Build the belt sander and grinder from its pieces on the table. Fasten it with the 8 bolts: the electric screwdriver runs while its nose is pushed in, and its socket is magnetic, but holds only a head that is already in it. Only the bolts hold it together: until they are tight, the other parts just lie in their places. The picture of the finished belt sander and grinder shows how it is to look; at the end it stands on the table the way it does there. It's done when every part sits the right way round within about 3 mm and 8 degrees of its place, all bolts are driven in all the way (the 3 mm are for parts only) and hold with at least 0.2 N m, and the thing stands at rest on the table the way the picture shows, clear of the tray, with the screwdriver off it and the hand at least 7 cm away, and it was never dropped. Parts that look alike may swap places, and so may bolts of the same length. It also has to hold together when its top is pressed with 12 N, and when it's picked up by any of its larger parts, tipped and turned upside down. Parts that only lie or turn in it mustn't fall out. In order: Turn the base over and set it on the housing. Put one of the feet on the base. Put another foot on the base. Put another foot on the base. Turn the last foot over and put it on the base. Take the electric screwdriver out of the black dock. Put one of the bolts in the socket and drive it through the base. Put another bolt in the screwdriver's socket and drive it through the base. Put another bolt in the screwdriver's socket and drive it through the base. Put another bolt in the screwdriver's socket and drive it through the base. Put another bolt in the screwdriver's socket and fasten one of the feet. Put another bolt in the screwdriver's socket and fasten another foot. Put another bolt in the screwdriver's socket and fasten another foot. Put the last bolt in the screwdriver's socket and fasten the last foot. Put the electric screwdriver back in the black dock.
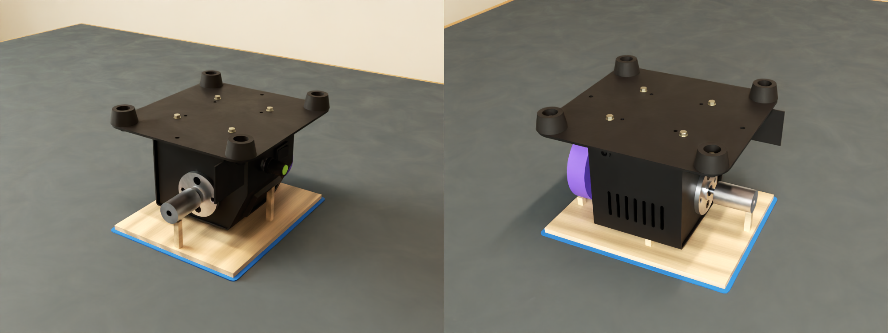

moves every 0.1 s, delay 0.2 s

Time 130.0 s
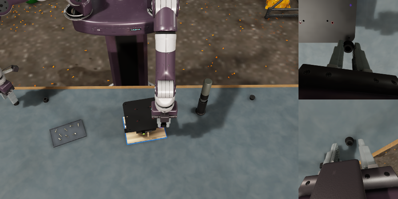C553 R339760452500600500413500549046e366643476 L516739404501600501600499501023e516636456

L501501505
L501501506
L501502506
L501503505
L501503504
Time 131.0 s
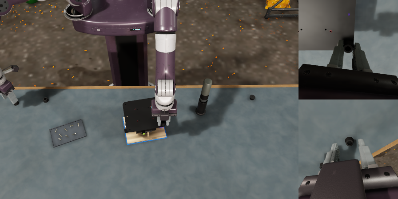C553 R339760452500600500413500549046e366643476 L516742408501600501600499501023e516635457

L501500501
L501501501
hold
L501501501
hold
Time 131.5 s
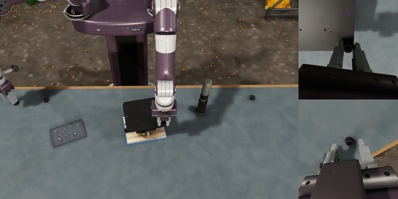C553 R339760452500600500413500549046e366643476 L516743408501600501600499501023e516636456

L501499501
hold
hold
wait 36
R501501502500500500490 L501499501500500500515
R503508505 L501499501499500500513
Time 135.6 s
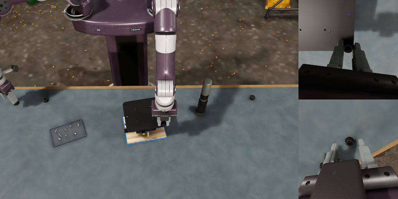C553 R339760452500600500413500549046e366643476 L516743408501600501600499501023e516636456

R504515508
R504516507
R503514504 L500500501
R501512502
R500509501 L501497501
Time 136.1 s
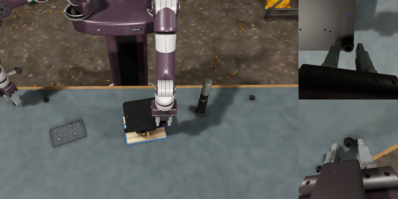C553 R340766454500600500413500549036e365647476 L516743408501600500600499501036e516636457

R501505501 L503486502
R501500501500500501485 L506475503500499501500
L515466507500497501500
R501498501499500500500 L523461511501496500500
L527459513501495500500
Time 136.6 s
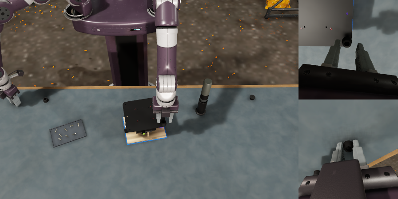C553 R340770454500600500413500549023e364651476 L517736408500600500600500502036e516631458

R500499501500500500497 L529459514500494500510
L531461514500494500500
R501496500 L534465515501495500500
R501486500 L540475518501495500500
R504476499500499500500 L546486520501494500500
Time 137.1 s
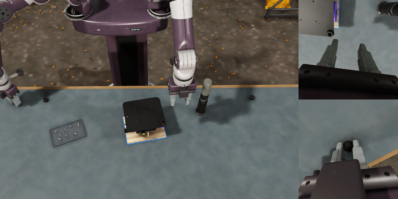C553 R340770454500600500413500549023e364651476 L533714415500600499599500512046e524615469

R516467499500497500500 L549494522501494499500
R529463499500495500500 L549499523501495499500
R535463499500493500500 L548501523501495500500
R535464498500492500500 L548501522500494500500
R536466498501492499500 L548500521500494499500
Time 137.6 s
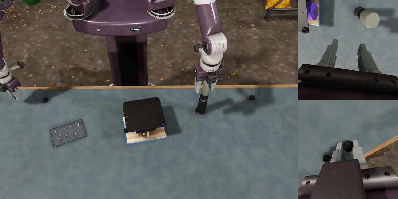C553 R348755453499600499410500544023e369637476 L557709426500600500598500522046e535610477

R537467498501493499500 L548500521500495499500
R539468497500493499500 L547500521500495499500
R542471496500492499500 L547500522500495499500
R546481496500492499500 L547499523501495499500
R550491496500492499500 L547499522501494499500
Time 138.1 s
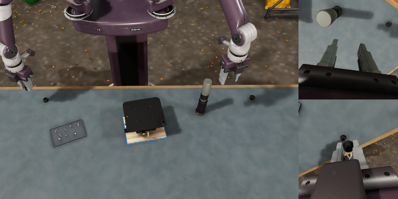C553 R368737452499600499405499531023e385618477 L582709437500600500595500531046e548611482

R551497495501492499500 L547503521500494500500
R550499494501492499500 L544510519500494500500
R550500495500492499500 L537524517500494499500
R550500496500493499500 L529537515500494499500
R549500495500493498500 L524544512500495499500
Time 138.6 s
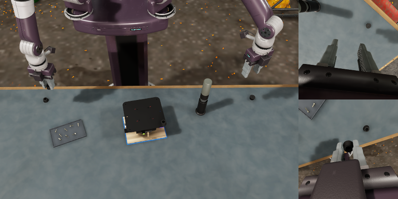C553 R395733449499600500401499517023e402612475 L607712448499600500591501541046e561617487

R548499494500492498500 L521545509500495499500
R549499494500492499500 L518546508500495498500
R550499494500492499500 L517547509500494498500
R549500495500492499500 L516546509499494499500
R549500497500493498500 L515543509499495499500
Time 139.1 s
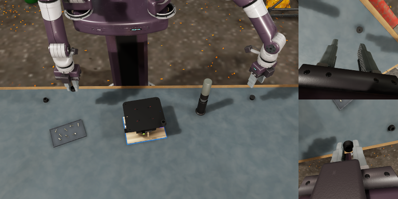C553 R422733445499600500400499503023e420611472 L619736454499600501586500550046e574634486

R549500496500493498500 L514537508500496499500
R548500495500492499500 L512530506500497499500
R549500495500492499500 L508523505499497499500
R550500496500492498500 L505516504
R550499495500492498500 L502507503
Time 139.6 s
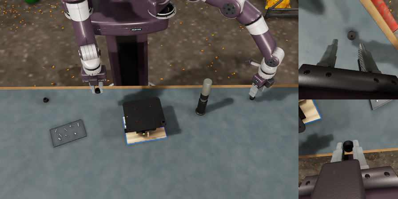C553 R449733443499600500401499488023e437613472 L626757457499600501582500557046e581654486

R551498494500493499500
R550499495500493499500
R549500496500492499500
R549500496500492499500
R550500495499492499500
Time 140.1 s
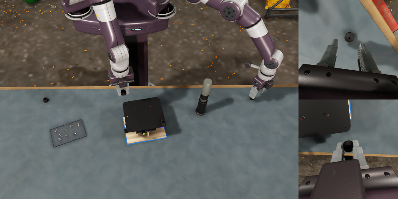C553 R476733440499600500403500474023e453618474 L628760458500600500581500558046e582658487

R549501495499493499500
R546501496500493499500
R541500496500493499500
R535500497500494499500
R523504498
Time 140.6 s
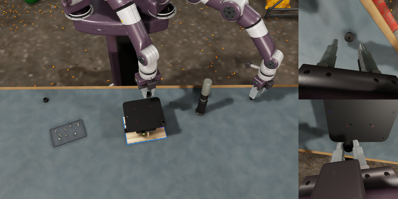C553 R502733437499600500408499461023e467627475 L628760458500600500581500558046e582658487

R512509500500498499500
R505512501
R501512501499500499500
R499507501
hold
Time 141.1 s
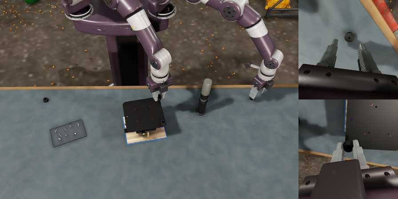C553 R511737436500600501410500457023e473635474 L628760458500600500581500558046e582658487

hold
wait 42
R498501503
R497502504
R497502504
R498503504
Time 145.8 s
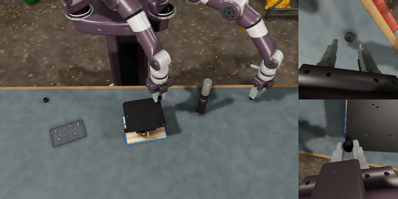C553 R511739437500600500410500457023e473636474 L628760458500600500581500558046e582658487

R497503504
R497502504
R497502504
R498502503
R498502503
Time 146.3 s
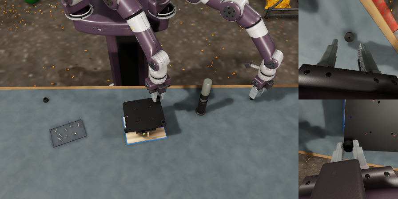C553 R510741438500600500410500457023e473636475 L628760458500600500581500558046e582658487

R498502502
hold
R499501501
hold
R499500501
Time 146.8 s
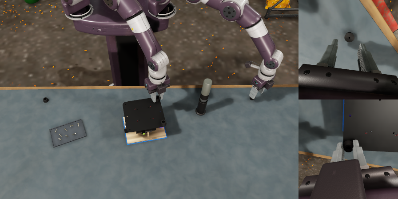C553 R510742439500600500410500457023e474637475 L628760458500600500581500558046e582658487

R499500501
hold
R499499501
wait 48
R499499501500500500513
hold
hold
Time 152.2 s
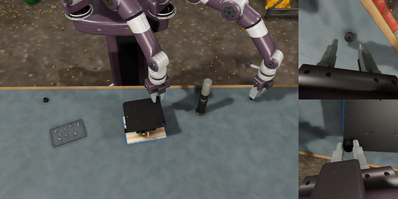C553 R510743439500600500410500457023e474637474 L628760458500600500581500558046e582658487

hold
R499498501
R497489501
R494480501500501500500
R480477504500503500500
R465478506500505500500
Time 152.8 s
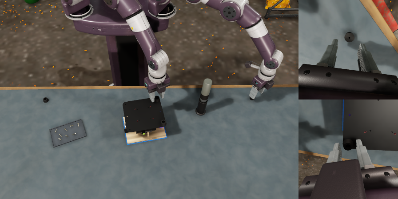C553 R509740439500600500410500457036e473636475 L628760458500600500581500558046e582658487

R455480508500507500500
R452483510500508500510
R451487510501508500500
R451491509501507501500
R450495508500507501500
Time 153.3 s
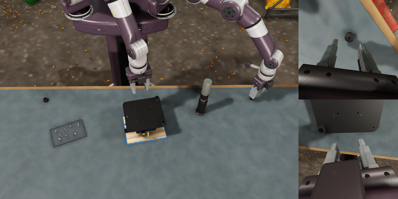C553 R489729442501600499405501468046e462620477 L627760458500600500581500558046e582658487

R449498507500507501500
R449499506500507501500
R450499506500508501500
R449499506501508501500
R449498506501507501500
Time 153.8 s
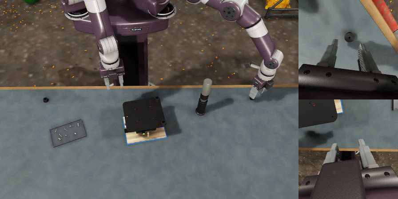C553 R462728446501600499402501481046e447611478 L628760458500600500581500558046e582658487

R449499507500507501500
R449500507500507501500
R448500507500507501500
R448500507500508501500
R449500507500508501500
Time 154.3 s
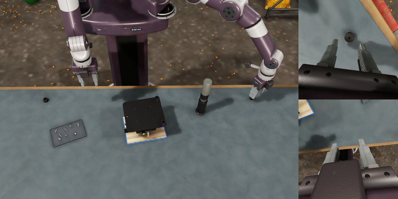C553 R435727448501600500400501495046e431607478 L628760458500600500581500558046e582659487

R449499506500507501500
R449500507500507501500
R449503508500508502500
R453513507500508502500
R458523506500508501500
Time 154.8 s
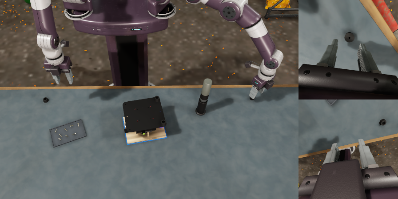C553 R408728452502600499400502509046e414606479 L628760458500600500581500558046e582659487

R462532505500508501500
R465537505500507501500
R468538505500507501500
R470536504500507501500
R473532504500506501500
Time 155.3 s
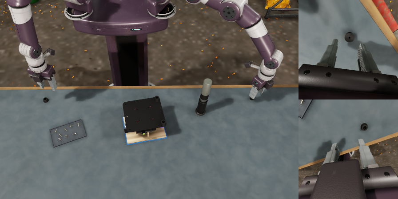C553 R387743454501600500403501523046e397617474 L628760458500600500581500558046e582659487

R477528504499505501500
R483522504499504501500
R488516503500503501500
R494508501
hold
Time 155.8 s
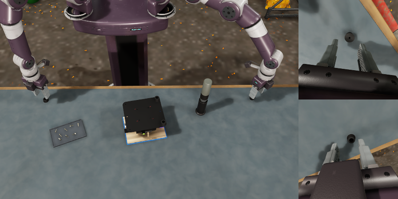C553 R375758456501600500405501533046e385632470 L627760458500600500581500558046e582659487

R499500501
hold
hold
hold
hold
hold
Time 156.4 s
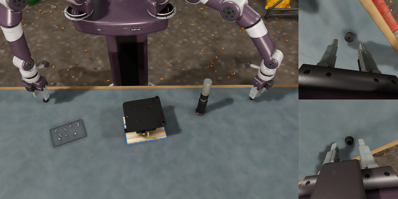C553 R374760456500600500406500533046e384634470 L627760458500600500581500558046e582659487

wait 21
R500501501500500500490
R500508504
R501517507
R501519507
R500516506
R499513504
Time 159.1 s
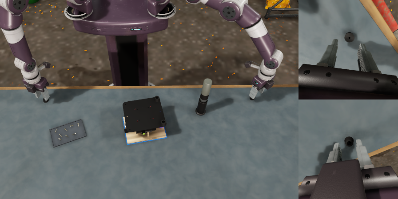C553 R375763457500600500406500533036e383638469 L628760458500600500581500558046e582659487

R499511502
R499506500
R500502501
hold
hold
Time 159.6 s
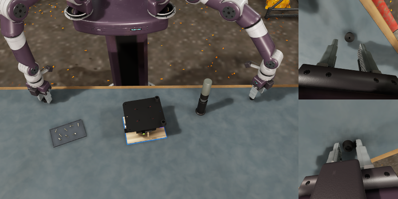C553 R375770459500600500406500533036e381644468 L627760458500600500581500558046e582659487

hold
R499499500499500500485
hold
R500500501
R500500501500500499496
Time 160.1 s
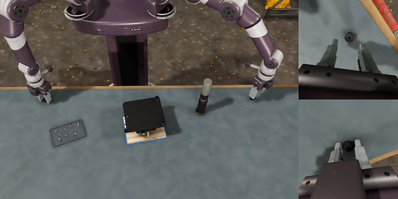C553 R375770458500600500406500533024e381644468 L627760458500600500581500558046e582659487

R500495501
R501484501500500500500
R510476498500498500500
R526476492500495500500
R540480488500492500500
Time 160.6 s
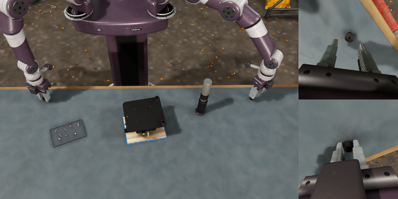C553 R376766458500600499406500533023e382641469 L627760458500600500581500558046e582659487

R546484486500491500500
R547486486500491499500
R546487487501490499500
R546486487500490499500
R547486486500491500500
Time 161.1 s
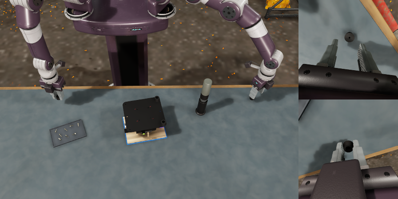C553 R398756452500600500402500518023e400631464 L628760458500600500581500558046e582659487

R547486486500491500500
R548486487500490499500
R548486487500490499500
R547485486500491499500
R547485486500491499500
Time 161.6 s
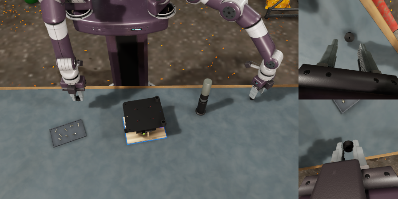C553 R424749444499600500400499500023e421625463 L628760458500600500581500558046e582659487

R547486486500490498500
R547487487500490498500
R547487488500491499500
R548486488500491499500
R549486489500491499500
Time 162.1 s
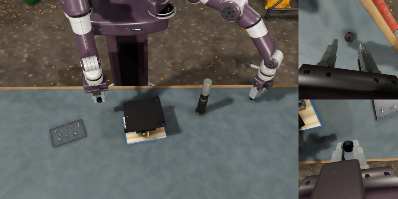C553 R450741437500600500401500483023e439622466 L628760458500600500581500558046e582658487

R546487490500491499500
R539488490500492499500
R530492492500494499500
R518500495500496499500
R508507497
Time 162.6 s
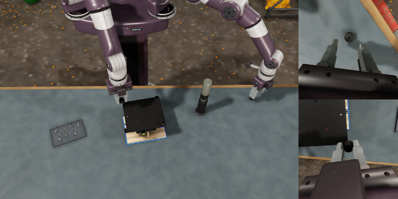C553 R474735431500600500405500468023e452622469 L628760458500600500581500558046e582658487

R503511499
R500510501
R499505501
hold
hold
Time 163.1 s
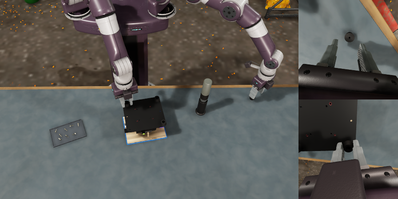C553 R477739430501600500406501465023e455627468 L628760458500600500581500558046e582658487

hold
R499499501500499500500
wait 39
R498500502
R497501503
R497502504
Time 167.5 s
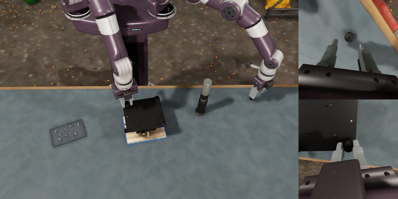C553 R477739429501600500406501465023e455627468 L628760458500600500581500558046e582658487

R497502504
R497501504
R497501504
R497502504
R497502504
